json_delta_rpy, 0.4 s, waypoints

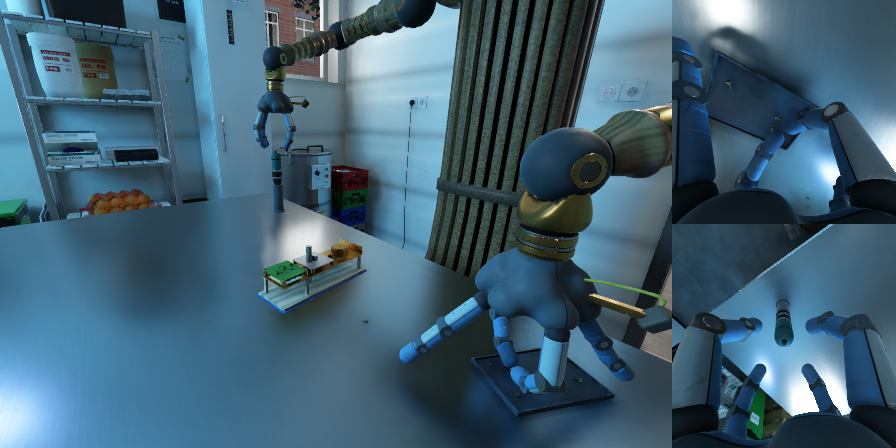R 414 -574 264, 4 0 -100, 97 25 3, 90, tips 0 -55 179, 54 0 179, 0 55 179, -55 0 179. L 540 393 19, 0 0 -100, 65 76 0, 8, tips 0 14 163, 140 0 163, 0 -14 163, -146 0 158. Base. Camera 945 519 345, -57 -76 -32, -80 60 1

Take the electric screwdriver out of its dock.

{"right": {"position": {"x": 0.4, "y": 0.2, "z": -129.3}, "rotation": {"roll": 0.1, "pitch": 2.3, "yaw": 0.0}, "thumb": {"thumb_x": 0.0, "thumb_y": 0.6, "thumb_z": 0.0}, "index": {"index_x": 0.5, "index_y": 0.0, "index_z": 0.3}, "middle": {"middle_x": 0.0, "middle_y": -0.7, "middle_z": 0.2}, "ring": {"ring_x": -0.1, "ring_y": 0.0, "ring_z": 0.0}}, "left": {"position": {"x": 0.2, "y": -0.2, "z": -0.1}, "rotation": {"roll": -0.1, "pitch": 0.0, "yaw": 0.0}, "thumb": {"thumb_x": 0.0, "thumb_y": 0.1, "thumb_z": 0.0}, "index": {"index_x": 5.6, "index_y": 0.0, "index_z": -5.7}, "middle": {"middle_x": 0.0, "middle_y": 0.1, "middle_z": 0.5}, "ring": {"ring_x": -0.4, "ring_y": 0.0, "ring_z": -0.1}}}
